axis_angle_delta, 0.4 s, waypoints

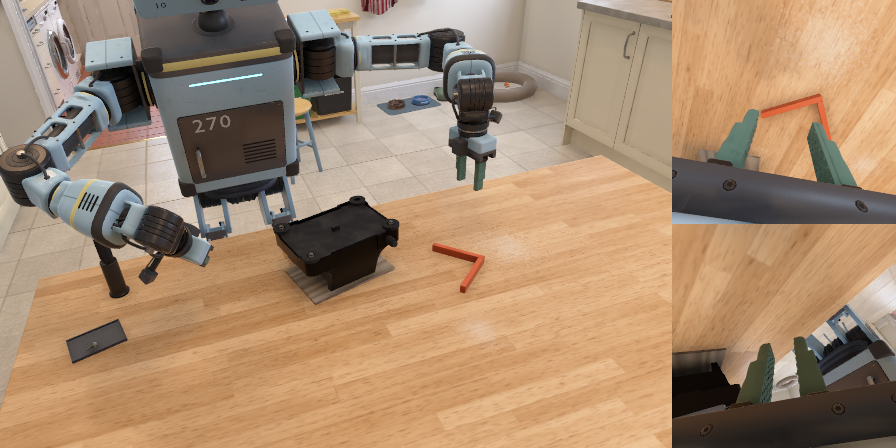R 401 -147 897, -61 23 -76, -59 -77 24, 22. L 418 500 952, 0 1 -100, 98 18 0, 51. Base. Camera 1402 -84 1550, -82 21 -53, 29 95 -7

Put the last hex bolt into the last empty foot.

right position: 1.8 -9.7 -1.7; rotation: -0.59 -0.63 -0.51 18.1
left position: 0.0 0.0 0.0; rotation: -0.98 0.08 0.21 0.4
base: 0.0 0.0 0.0
